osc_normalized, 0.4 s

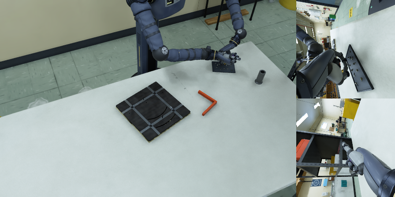R 561 163 195, 33 88 35, 91 -20 -36, 0, tips 66 95 80, 21 38 72, 5 32 64, -11 30 63, -29 43 73. L 471 165 32, 56 -46 -70, 64 77 1, 0, tips 18 -40 107, 21 -52 108, 7 -45 63, -10 -43 56, -22 -42 51. Base. Camera 1246 -1119 1369, -49 41 -77, 64 77 0

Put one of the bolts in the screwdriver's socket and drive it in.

[0.001, 0.001, 0.002, 0.000, 0.000, 0.000, 1.00, 0.000, 0.000, 0.000, 0.000, 0.000, 0.000, 0.000, 0.000, 0.000, 0.000, 0.000, 0.000, 0.000, 0.000, 0.000, 0.007, -0.008, 0.020, -0.019, -0.013, 0.002, 0.99, 0.000, 0.000, 0.000, 0.000, 0.000, 0.000, 0.000, 0.000, 0.000, 0.000, 0.000, 0.000, 0.000, 0.000, 0.000, 0.000, 0.000, 0.000]
